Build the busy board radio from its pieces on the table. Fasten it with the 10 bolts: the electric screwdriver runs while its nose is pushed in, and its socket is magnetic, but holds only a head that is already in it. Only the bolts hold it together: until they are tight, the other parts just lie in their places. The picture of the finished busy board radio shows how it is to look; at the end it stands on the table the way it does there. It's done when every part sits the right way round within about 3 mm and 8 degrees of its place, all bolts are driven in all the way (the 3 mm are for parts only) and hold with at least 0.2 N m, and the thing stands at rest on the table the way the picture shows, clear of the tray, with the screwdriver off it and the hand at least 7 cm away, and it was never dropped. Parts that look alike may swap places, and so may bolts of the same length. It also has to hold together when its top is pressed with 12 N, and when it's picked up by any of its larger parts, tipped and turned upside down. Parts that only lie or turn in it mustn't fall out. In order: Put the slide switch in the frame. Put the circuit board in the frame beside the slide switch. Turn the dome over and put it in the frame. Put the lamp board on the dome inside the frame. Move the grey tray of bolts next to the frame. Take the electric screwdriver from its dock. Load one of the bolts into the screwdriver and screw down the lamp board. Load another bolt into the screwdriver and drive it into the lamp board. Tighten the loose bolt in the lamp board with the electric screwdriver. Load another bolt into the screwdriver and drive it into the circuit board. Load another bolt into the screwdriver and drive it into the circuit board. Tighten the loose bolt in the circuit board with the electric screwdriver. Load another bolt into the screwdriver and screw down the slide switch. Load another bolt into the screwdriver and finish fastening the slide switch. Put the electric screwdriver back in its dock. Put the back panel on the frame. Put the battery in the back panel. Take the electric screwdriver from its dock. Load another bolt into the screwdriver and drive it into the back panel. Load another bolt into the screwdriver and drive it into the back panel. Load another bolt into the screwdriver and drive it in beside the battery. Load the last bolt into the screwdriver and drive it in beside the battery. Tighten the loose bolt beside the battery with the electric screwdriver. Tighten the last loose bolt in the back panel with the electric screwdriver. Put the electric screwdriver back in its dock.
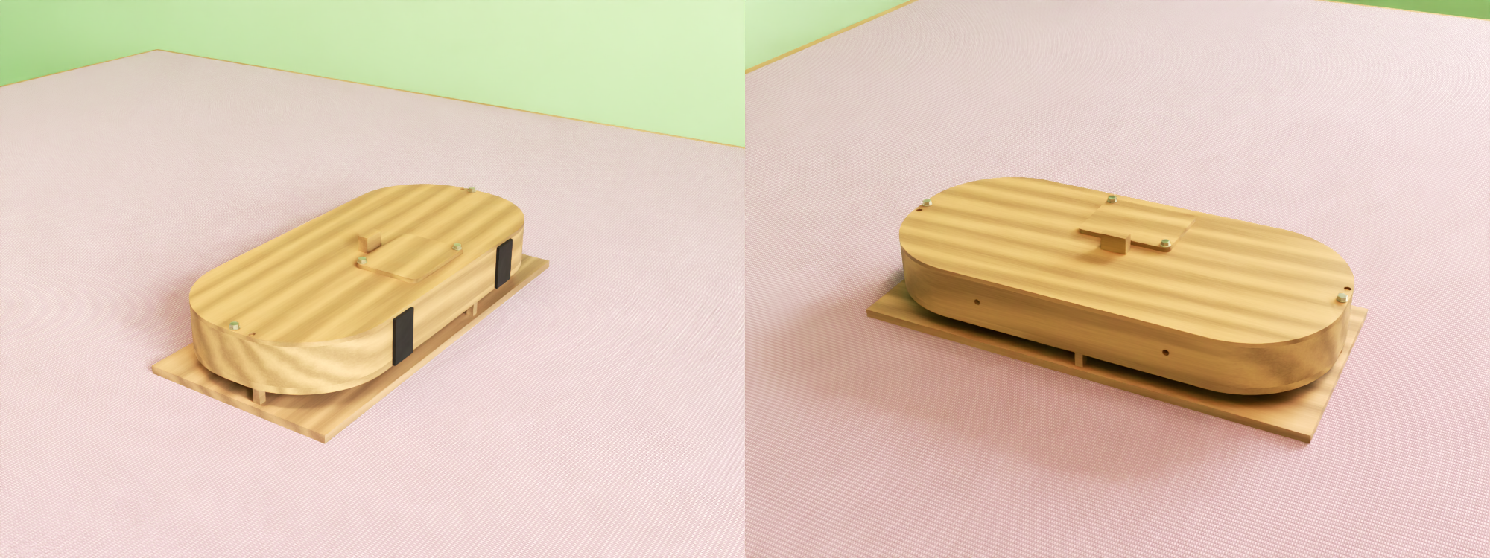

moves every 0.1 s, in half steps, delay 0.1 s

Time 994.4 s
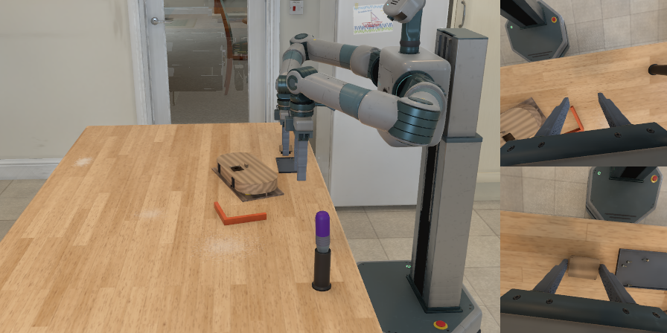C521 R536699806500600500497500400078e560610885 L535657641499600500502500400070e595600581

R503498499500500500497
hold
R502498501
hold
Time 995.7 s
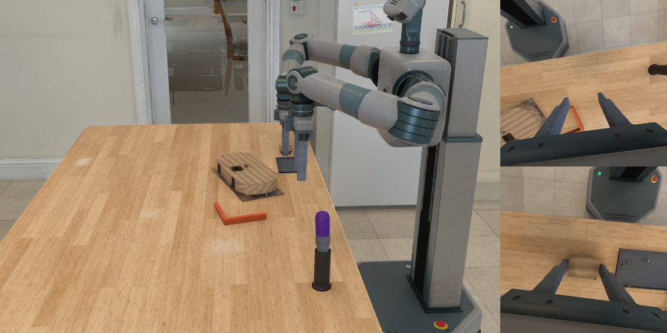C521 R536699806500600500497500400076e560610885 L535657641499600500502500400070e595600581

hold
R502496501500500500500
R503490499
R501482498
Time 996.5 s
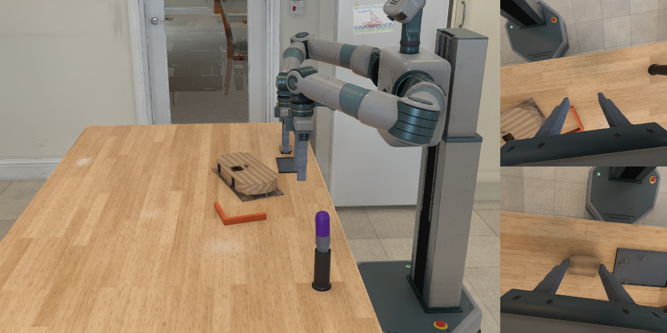C521 R536696806500600500497500400076e560609885 L535657641499600500502500400070e595600581

R502498501
R502498501500500500497
hold
R502498501500500500497
hold
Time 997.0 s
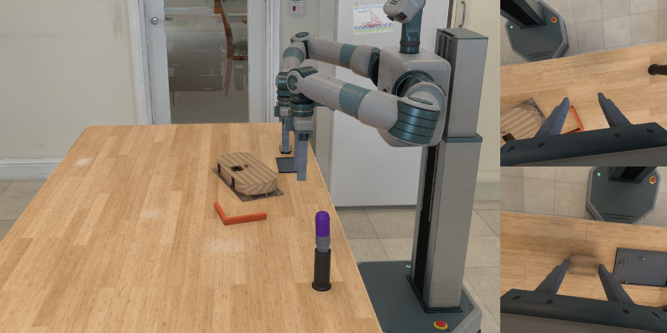C521 R536696806500600500497500400073e561609885 L535657641499600500502500400070e595600581

R502500501500500500497
hold
R503500499500500500497
hold
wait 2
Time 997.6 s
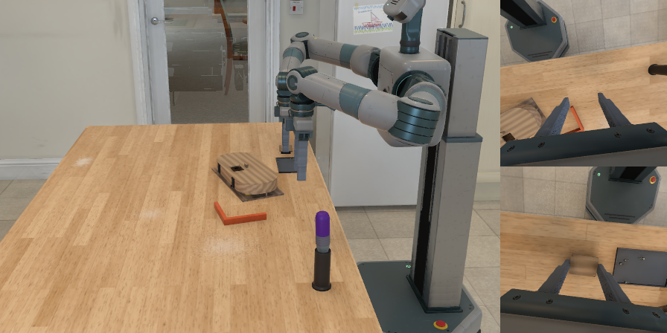C521 R536696806500600500497500400067e561609885 L535657641499600500502500400070e595600581

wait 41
R502496501500500500493 L502496504502500501500
R502488501 L500494516506500501500
R502476501 L496488535513500501505
R501460498497502501500 L491482564525500500500
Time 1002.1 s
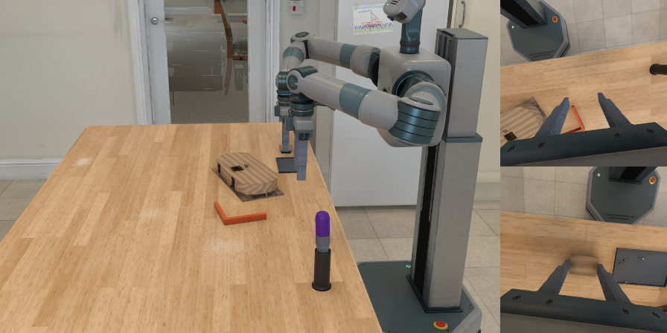C521 R536695806500600500497500400066e561609885 L534657642499600502502502400072e595600581

R499444495494506499500 L484474592537500500500
R494428483486514497500 L482468616547500502500
R489416466475522495500e523470513 L480462631555500501500e477500508
R482408446461536492500 L477458641559500501500
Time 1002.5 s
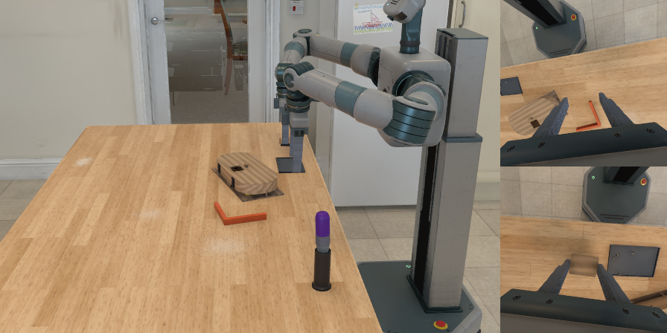C521 R536686805501600495492496400066e563606887 L532653657498598522502522402075e592600582

R478406430448550486500 L475454645561500502504
R473404418437560480500 L474452646563500503500
R469402413432564475500 L475450645564498502503e471518511
R466400409428564468500 L476448643564498502500
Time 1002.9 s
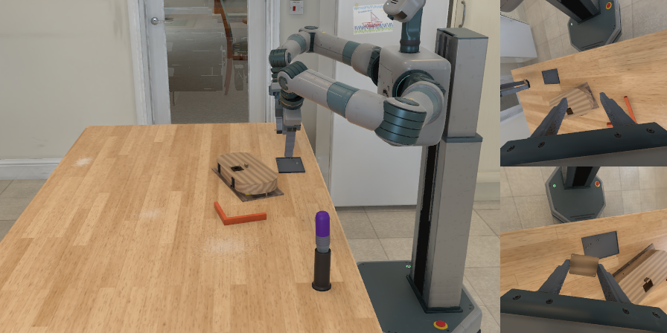C521 R532671793503594467464470411066e568603890 L528646680498585553502553415081e588601583

R465396408428560461500e527520518 L477446641564498502500
R465394411427556454500 L475446637564500502500e458532517
R465394411428552449500 L474446635564500502504
R467390412426548444500 L472444634563500503500
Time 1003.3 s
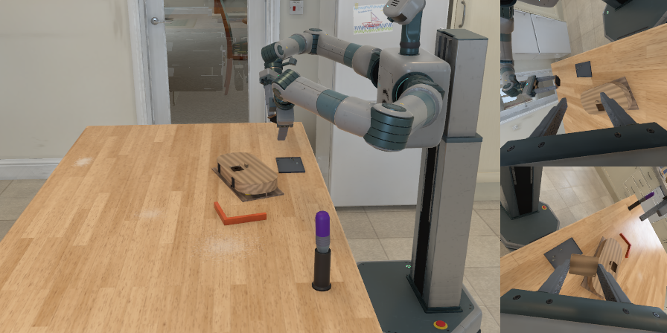C521 R526655779505573432430454445066e573606893 L524638703498562578502578438085e582605586

R468392415426544440500 L474444635563498503500
R467390417427536435500 L475444633564498502500
R464390422429530434500 L475446629564498502504e427590551
R467398428434522435500 L475448617559498501500
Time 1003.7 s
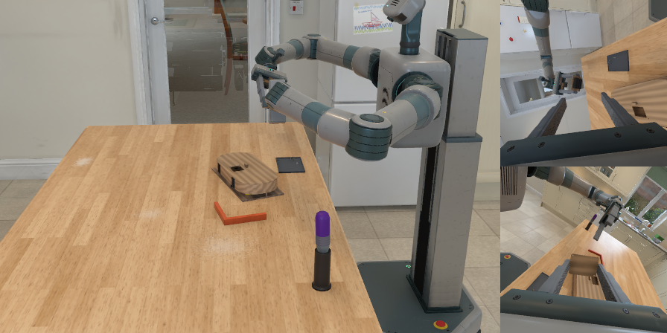C521 R521637765505538408407467481066e572611893 L519629725498532595501595468089e572613591

R471410438441516441500 L478454600552498502500
R481434452452510454500 L485464579540498502500e449608556
R488452465465508469500 L489472556530498501500
R496472479480504482500 L496482532518498501500
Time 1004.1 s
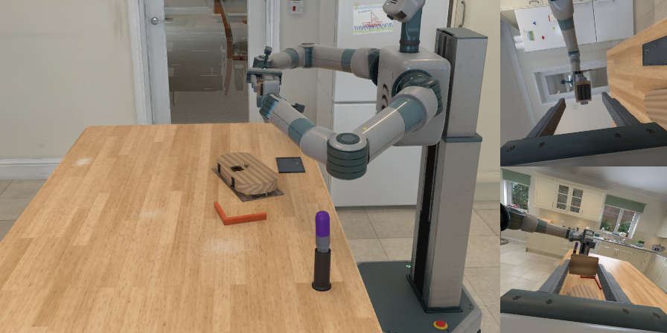C521 R516623755503507400400494496066e566620890 L516622741497505600500600495089e561628600

R500484488
hold
hold
hold
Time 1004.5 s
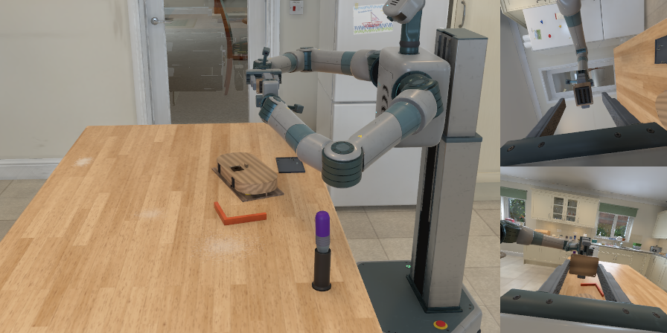C521 R515621753502501400400500498066e565624888 L515621744496500600500600500089e559635604

hold
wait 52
R502500501 L502498497
R501502503502500504500 L501498489
R497508501507500511500 L504498477
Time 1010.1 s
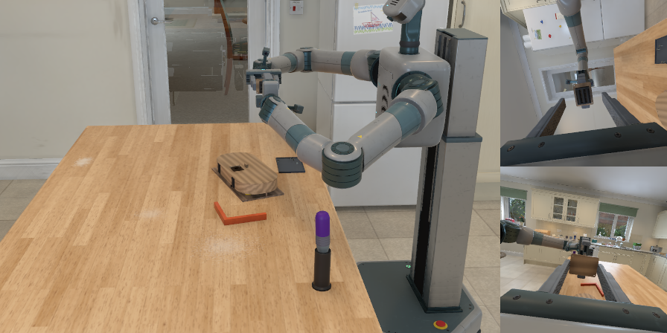C521 R515621754502501400400500498066e565624888 L515621744496500600500600500089e559635604

R492520498517496523500 L505500459498500499500
R485532489528494536500 L506500437494500499500
R479550476541488553500 L508502413489500496500
R471562465551484564500e441424455 L511508391482500495503e571460439
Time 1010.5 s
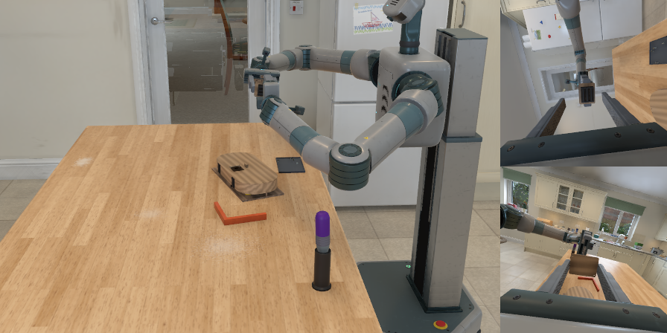C521 R513625753504511401401486495066e563622888 L515621737496502600501600498089e563635600

R468570459558478572500 L518512376475500491500
R465572457560474576500 L522514368469498489493
R464572459563466575500 L526514365466498487500
R462570462562460572500e424408404 L526516365464498486496
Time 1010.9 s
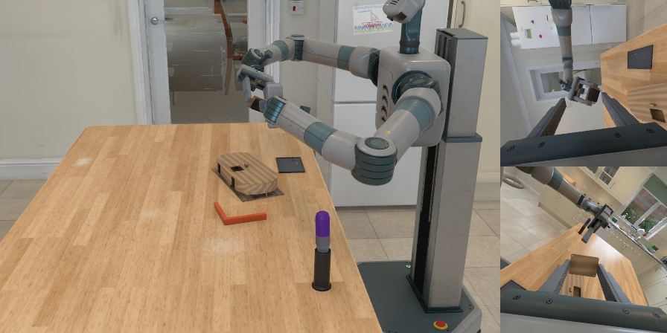C521 R508636746505543410416453473066e553610879 L518623717496516599506599485085e576628590

R461568464563454568500 L524520364462498485500
R460568466563448563500 L524522364461498487500
R460566466564442557500 L524524364461496487500
R462564467563436552500e430436352 L526522365461496487496e561464477
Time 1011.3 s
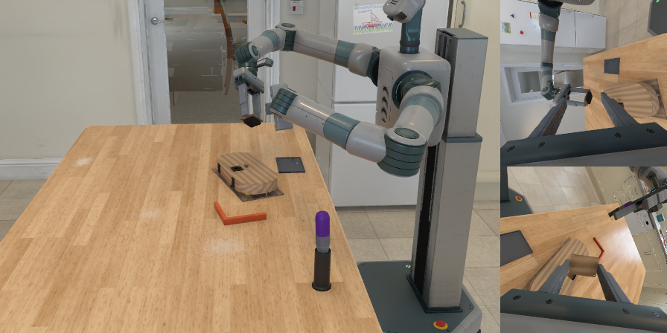C521 R501648740505573432449443435066e541596863 L521627695496536593514593465084e590619582

R464562466564432546500 L526520365461494487500
R466560467563430538500 L526518365461494487500
R468558468562428533500 L524518364461494487500
R468556471560428525500 L524516362461494487496
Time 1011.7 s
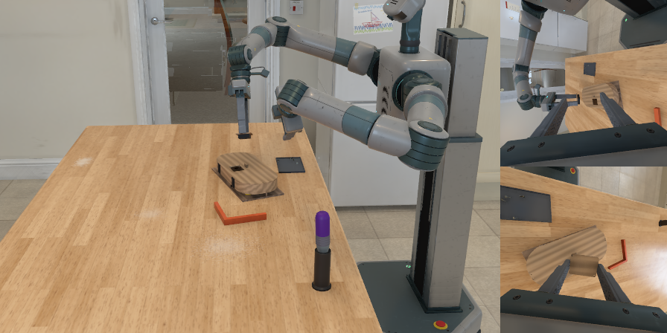C521 R495659734504593464493465407066e530586838 L525630672496555584521582447080e601614578

R472556472552434518500 L525516363462494490500
R478556478543446513500 L526518361462494490500
R486558485530462508500 L526518361462492490500
R492556493518478505500e490522437 L525516363460492489497
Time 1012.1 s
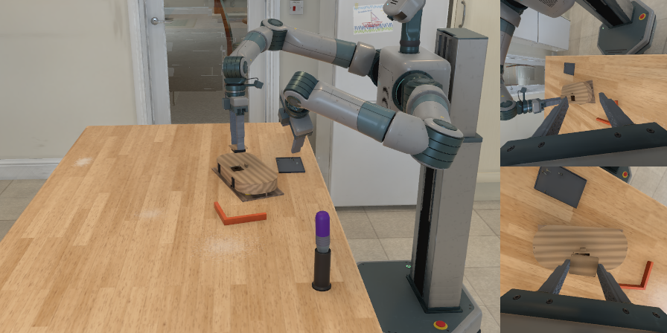C521 R490668729502600494530493405066e524585812 L529634649497571570528568433076e608612576

R498554499 L524514362459490491507
R500546500503496502500 L525512360459490491500
R502536501 L526512358461490492500
R502524501 L526512358461490492496
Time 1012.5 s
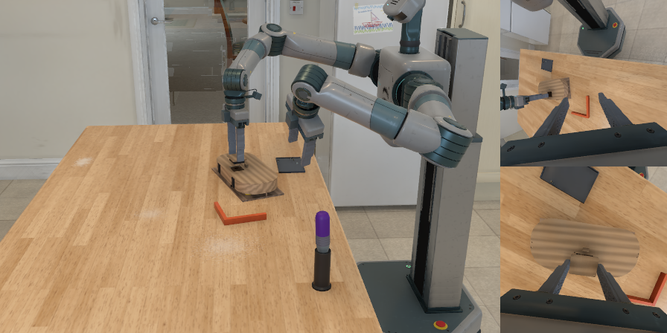C521 R489677729500600500536500407066e523589805 L533636625498584554536551422073e612611576

L525512360460490493500
L525512360460490493500
L524510362460490493500
L524510362459488495497
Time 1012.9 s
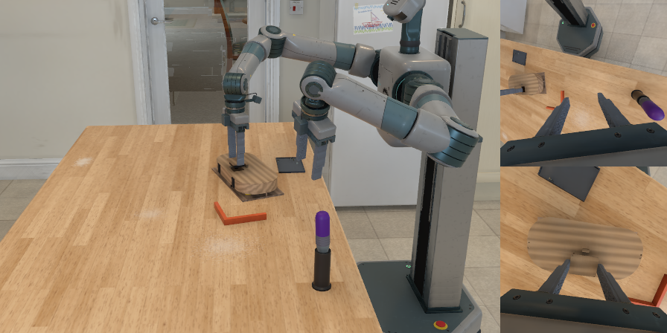C521 R489679728500600500536500407066e522591804 L537639602499594535542532415069e615611575

L522508361461488496507
L522506365461488496500e510492499
L518508375464490495500
L516508392467492497500
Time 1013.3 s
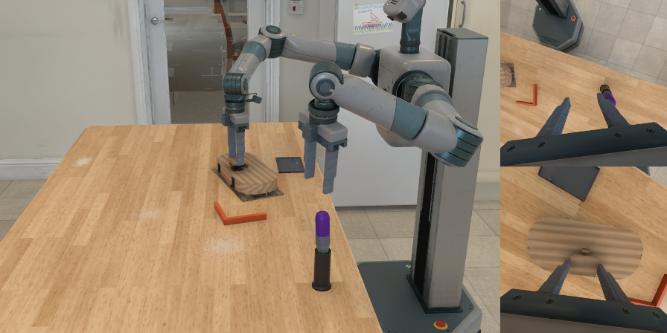C521 R489679728500600500536500407066e522591805 L540640579499599515549513414066e618610575

L513508417475494500500
L508504442482496499503
hold
L502498488494500499495
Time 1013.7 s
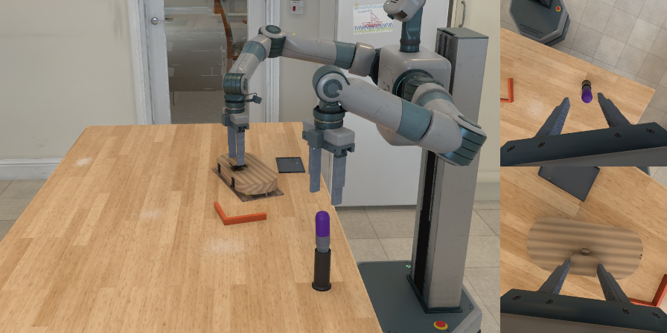C521 R489679728500600500536500407066e522590804 L542642566500600502552502415069e619610575

hold
hold
hold
hold
hold
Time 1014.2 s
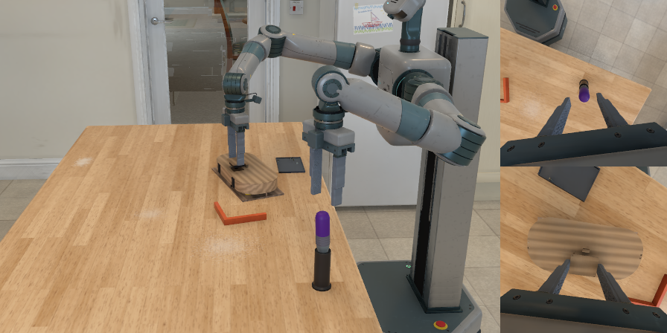C521 R489679728500600500536500407066e522590804 L542642565501600500552500415064e619610575

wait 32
R502500501
R502506501
R502510501
R501512503
R501510503499498502500
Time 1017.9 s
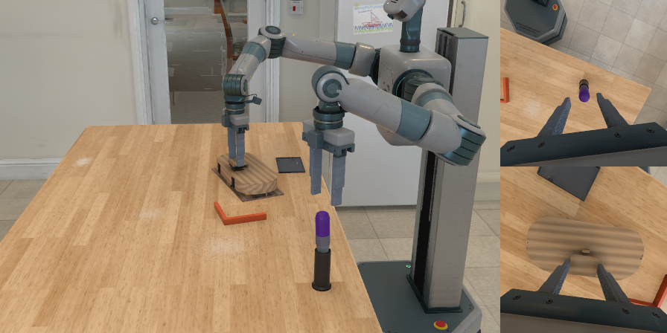C521 R489681728500600500536500407066e522591804 L542642565501600500552500415064e619610575

R502510501
R502508501
R502508501
R502506501
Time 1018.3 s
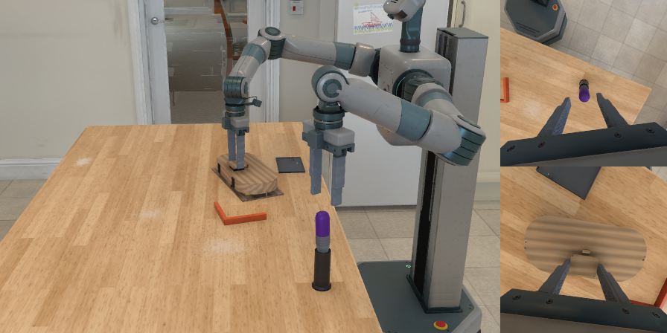C521 R489682728500600500537500407066e522592804 L542642565501600500552500415064e619610575

R502506501
R502506501
R503506502
R503504502
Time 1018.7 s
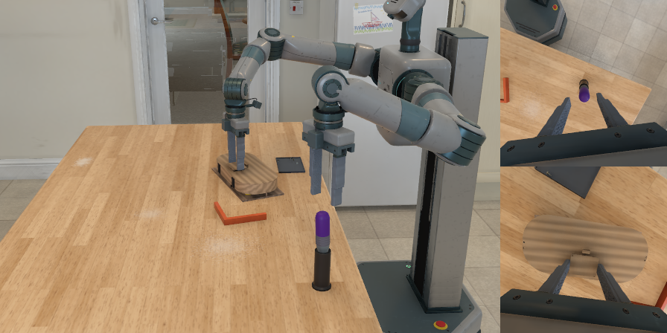C521 R489684728500600500537500407066e522593804 L542642565501600500552500415064e619610575

R503504502
R502504501
R502504501
R502504501
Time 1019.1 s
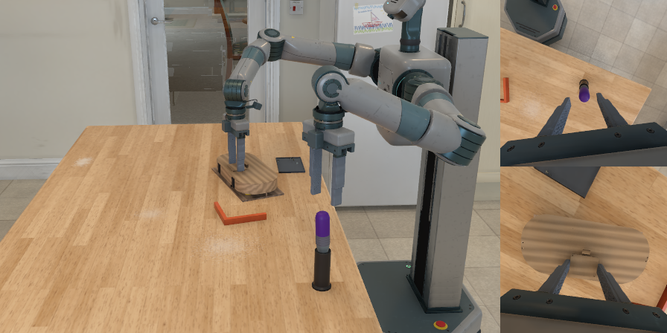C521 R489685728500600500537500407066e521593804 L542642565501600500552500415064e619610575

R502506501
R501506503
R501506503
R502498501
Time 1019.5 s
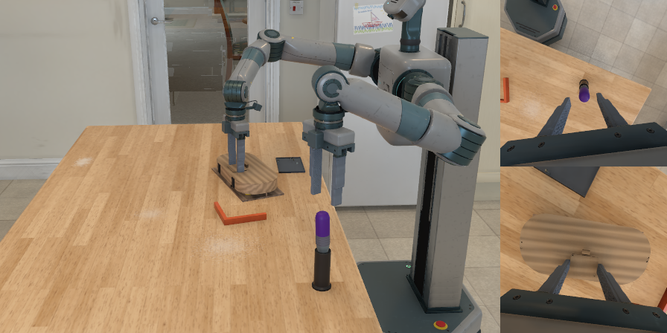C521 R489686728500600500537500407066e521594804 L542642565501600500552500415064e619610575

hold
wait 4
R502498504
hold
hold
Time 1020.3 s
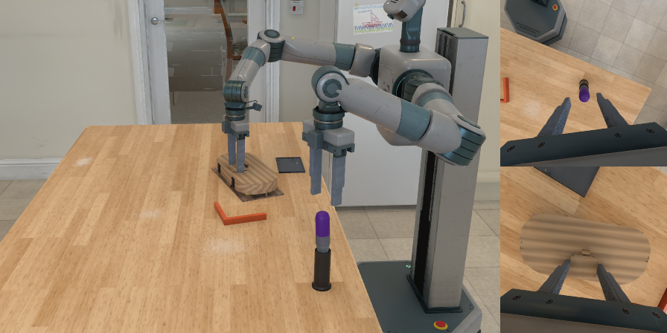C521 R489686728500600500537500407066e521594804 L542642565501600500552500415064e619610575

hold
R502498501
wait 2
R502498501500500500514
R502498501500500500505
hold
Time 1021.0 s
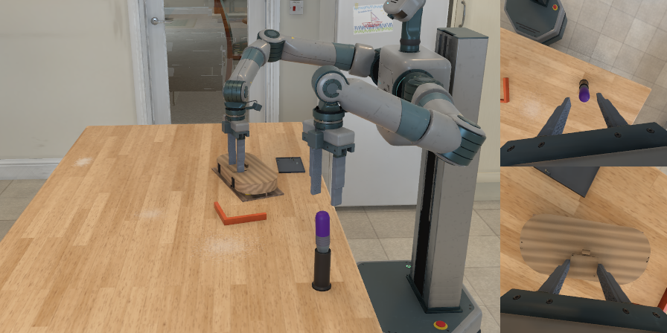C521 R489686728500600500537500407068e521594804 L542642565501600500552500415064e619610575

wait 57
R502496504
R502494504
R501484503
R501474503500500500505
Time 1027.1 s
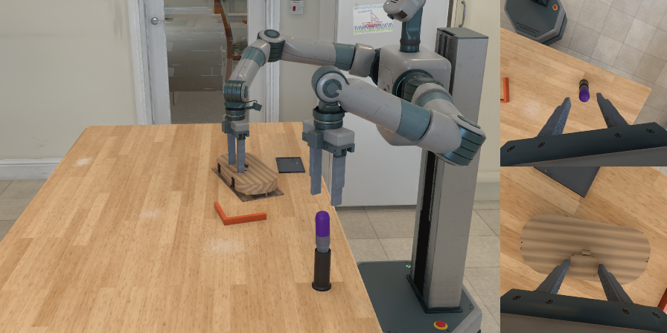C521 R489685728500600500537500407071e521594804 L542642565501600500552500415064e619610575

R503458502500502500500
R507446504500504500496
R516442512500512500500
R530446524500524500489
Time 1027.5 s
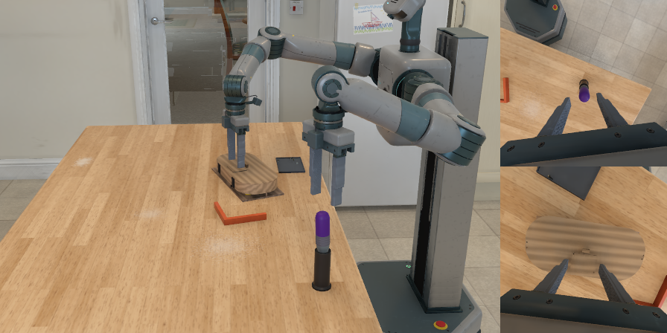C521 R489680728500600500536500407072e522591805 L542642565501600500552500415064e619610575

R546462540500542500500
R564484557500562500490e517458556
R579504571500578500500
R594516581500590500490
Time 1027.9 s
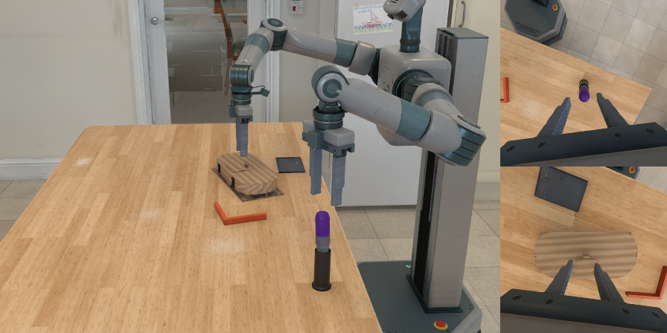C521 R495673733499600500517500401051e524584811 L542642565501600500552500415064e619610575

R602524584501596498500
R608526585501598498490e525464565
R610528586501600498500
R612526587500600500490
